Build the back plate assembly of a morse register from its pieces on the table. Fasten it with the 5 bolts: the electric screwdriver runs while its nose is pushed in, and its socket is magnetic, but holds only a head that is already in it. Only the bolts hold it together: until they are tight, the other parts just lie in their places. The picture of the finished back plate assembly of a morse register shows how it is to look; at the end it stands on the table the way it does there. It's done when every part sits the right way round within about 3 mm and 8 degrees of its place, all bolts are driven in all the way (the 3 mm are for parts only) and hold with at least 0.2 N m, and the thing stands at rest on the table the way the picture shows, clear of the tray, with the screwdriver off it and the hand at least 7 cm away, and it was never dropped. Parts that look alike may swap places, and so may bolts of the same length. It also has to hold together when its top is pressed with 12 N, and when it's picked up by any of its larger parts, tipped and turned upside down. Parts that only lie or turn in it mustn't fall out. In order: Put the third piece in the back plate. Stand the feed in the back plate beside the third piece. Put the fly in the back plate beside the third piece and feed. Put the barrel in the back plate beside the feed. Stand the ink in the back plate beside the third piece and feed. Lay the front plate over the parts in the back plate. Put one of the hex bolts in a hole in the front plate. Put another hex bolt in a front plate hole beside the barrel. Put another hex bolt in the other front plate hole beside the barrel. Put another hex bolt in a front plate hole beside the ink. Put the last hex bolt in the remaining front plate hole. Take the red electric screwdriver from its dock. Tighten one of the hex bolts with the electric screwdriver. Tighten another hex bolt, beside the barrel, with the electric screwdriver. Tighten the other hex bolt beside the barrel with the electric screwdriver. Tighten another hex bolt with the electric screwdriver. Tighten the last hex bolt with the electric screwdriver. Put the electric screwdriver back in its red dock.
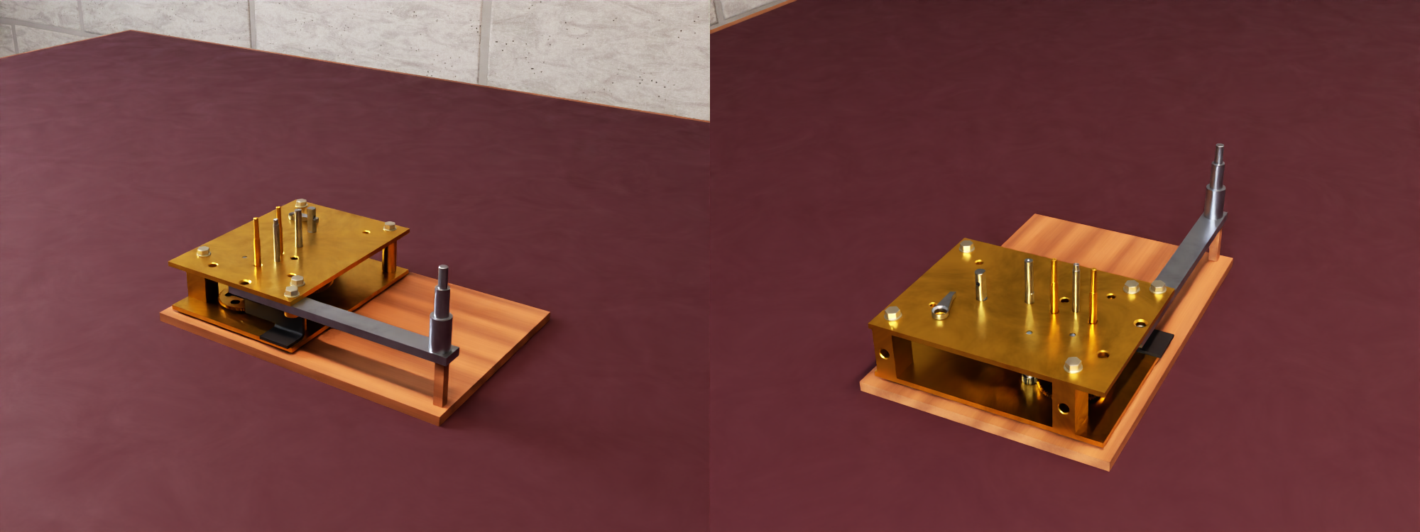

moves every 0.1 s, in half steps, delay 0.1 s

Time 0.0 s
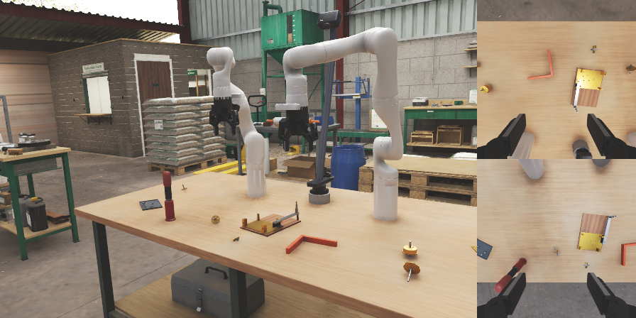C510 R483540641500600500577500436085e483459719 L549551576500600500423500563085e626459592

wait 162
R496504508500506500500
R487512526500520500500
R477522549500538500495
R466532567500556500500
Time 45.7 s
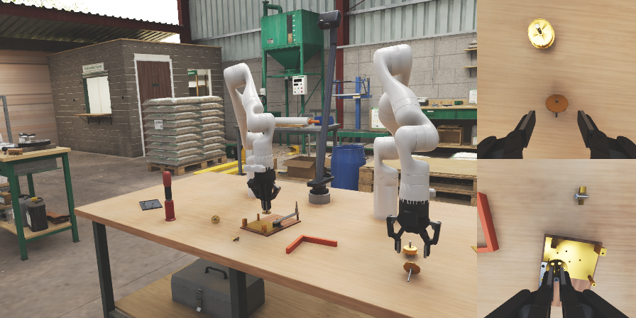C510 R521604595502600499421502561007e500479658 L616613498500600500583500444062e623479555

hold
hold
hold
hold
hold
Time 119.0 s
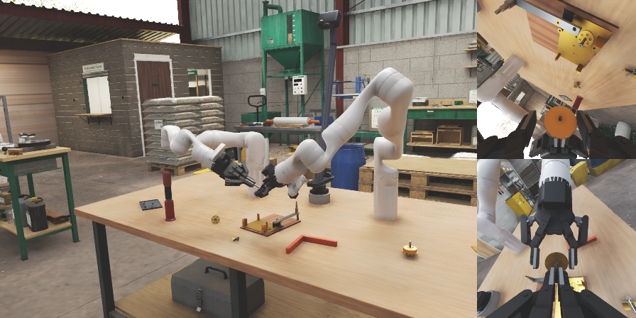C510 R508581592582548468445549433004e417545692 L517585590454548574445550433060e616499538

L506494488
L510488477
L517482466
L521480465500500500500
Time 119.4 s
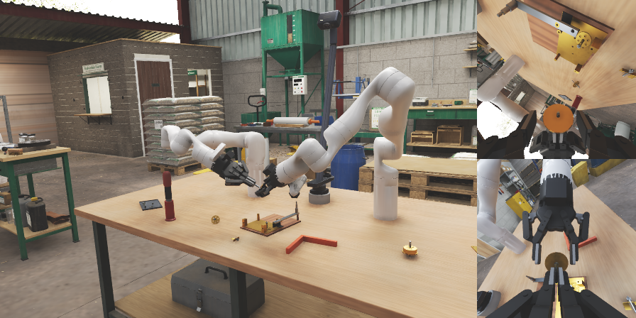C510 R508580593582548468445549432004e417545693 L519584587454548574445550433060e619498537

L519482470
L517486479
L508492491
hold
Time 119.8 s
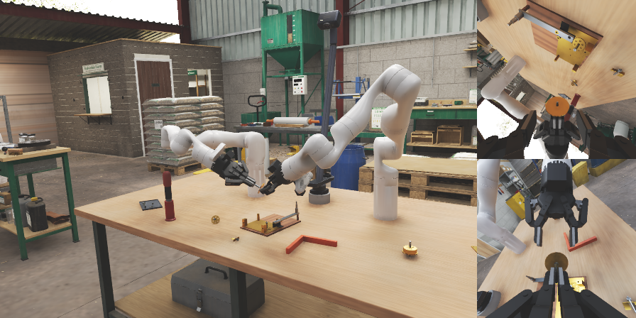C510 R508580593582548468445549432004e417545693 L523580581453548574445550433060e622496538

hold
hold
L500500500
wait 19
R500500500503502500500 L503500498499500498500
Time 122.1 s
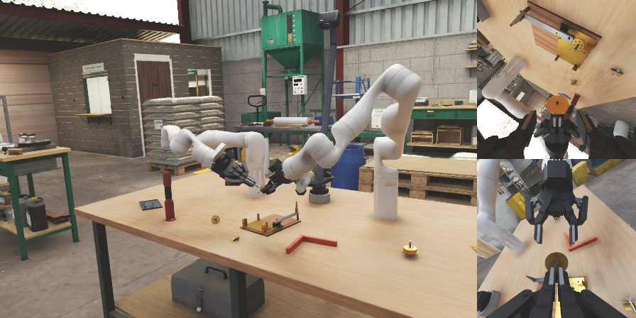C510 R508580593582548468445549432004e417545693 L522580581454548574445550433060e622496538

R501504502514510502500 L519502485487500493500
R505506503527518502500 L542502469472500484500
R509508508541528501500e524398501 L567502452456500473500
R510512510551536500500e545356495 L584506442446500464500
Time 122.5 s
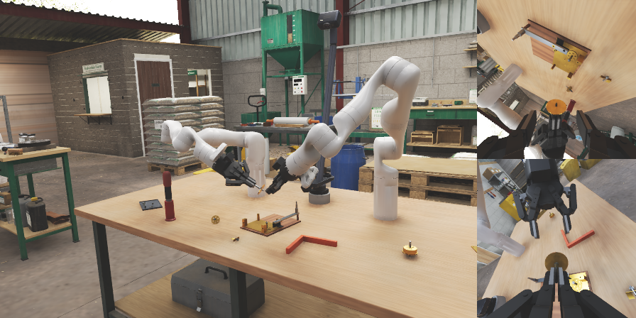C510 R509582593578554468438560450004e419533693 L531581575460565564450543425060e624485548

R507512509554540504500e564342488 L586502438443500463500
R505514509551538503500e573360483 L582502436444500465500
R505512509548538503500 L579500435444500465500
R505510509548540503500 L579498438444502465500
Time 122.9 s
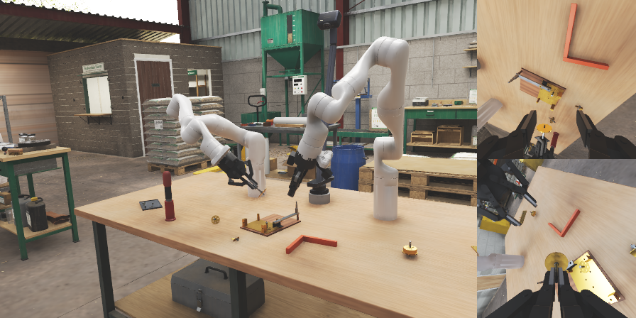C510 R511585595568567470429570494004e433505690 L548581562480592532459522411060e623468570

R506510508547542504500 L572494443448502467500
R508510507544542504500 L558496454459500474500
R509512508541542503500 L542496467467500480500
R509512508541546506500e595424476 L526500482480500488500
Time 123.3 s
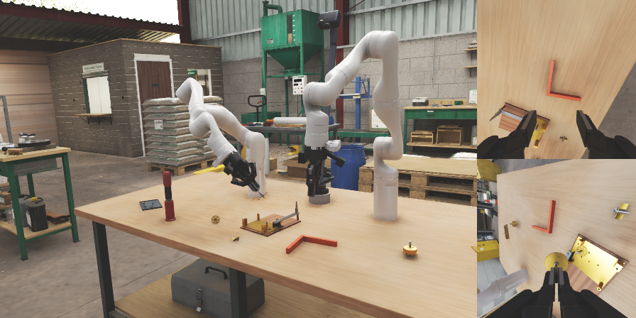C510 R512587597558577474433563538004e447490685 L561580552497600504461502408060e622462583

R510514510542550508500e622416470
R509512508540552509500e632422470 L500502500
R505510509537552509500e629438473
R506508508535552508500e621452476
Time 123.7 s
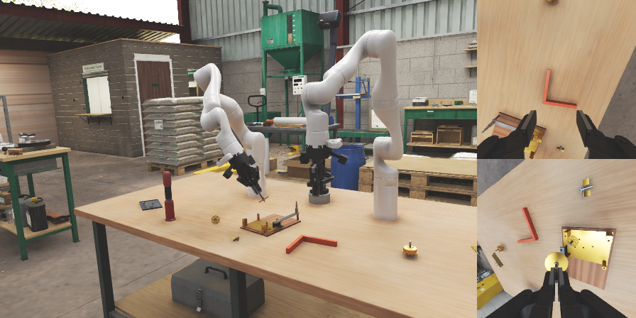C510 R514590599545587479452543576004e472475679 L562580551500600500461500408060e622462585

R508510507530552509500e615464478
R506512508529550511500e610474477
R506510508526548510500e602482481
R505508506524548511500e596488483
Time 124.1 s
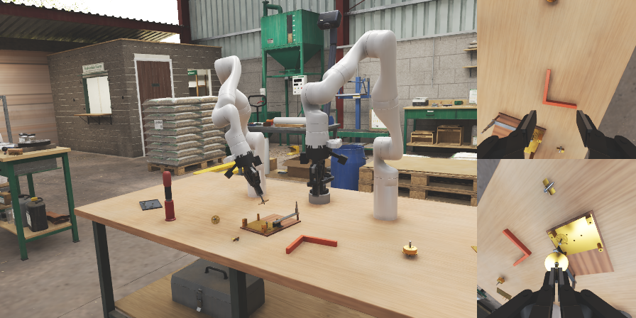C510 R515592600533593483483523596004e495469675 L562580551500600500461500408060e622462585

R505510506523548513500e593494483
R505510506521550511500e593498483
R505508506520550512500e593502485
R505510506518550514500e594506484
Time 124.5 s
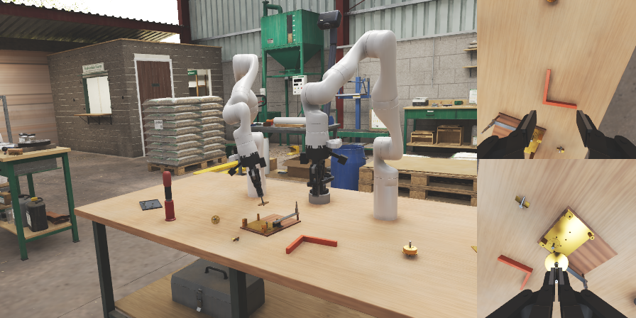C510 R516594601521597488518508598004e514468671 L562580551500600500461500408060e621462585

R506512508517552515500e597512485
R505514509517554515500e599520483
R505512509515554516500e603526482
R503512508514552514500e599534480
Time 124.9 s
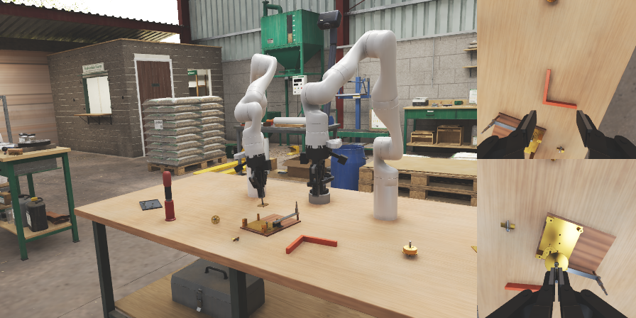C510 R517596603508600494554501584004e534471669 L562580551500600500461500408060e621462585

R505510506513546513500
R502510506510534510500
R502506503505518506500
R498504501502506503500
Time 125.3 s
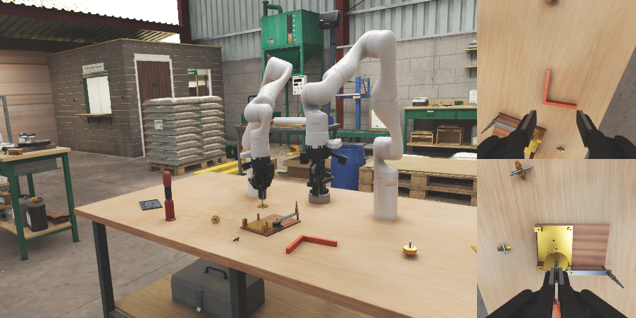C510 R518597604500600500573501568004e545476666 L562580551500600500461500408060e621462585

hold
R500500500
hold
hold
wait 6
